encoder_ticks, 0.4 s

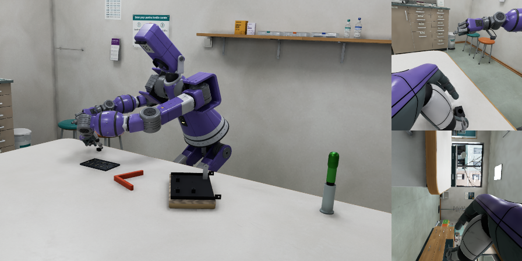R joints 158 131 -134 115 109 -10 -104, 428 -512 816, 72 -49 -49, 67 69 28, 23, tips 15 20 124, 15 73 126, 6 43 74, -10 41 66. L joints 104 5 -73 49 116 -82 -34, 502 -92 789, -61 -7 -79, -12 99 0, 24, tips 15 -20 124, 15 -73 126, 7 -44 74, -10 -41 66. Torso joints 294. Base. Camera 1368 1619 1324, -64 -73 -23, -76 65 4
3850,3543,518,3360,3285,1932,861,23,15,20,124,15,73,126,6,43,74,-10,41,66,3237,2110,1220,2603,3366,1116,1657,24,15,-20,124,15,-73,126,7,-44,74,-10,-41,66,294,0,0,2048

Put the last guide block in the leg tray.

3855,3545,514,3357,3286,1930,856,23,15,21,124,16,73,126,6,43,74,-10,41,66,3231,2106,1197,2584,3381,1132,1635,23,15,-20,125,15,-72,126,7,-43,73,-10,-41,66,295,0,0,2048
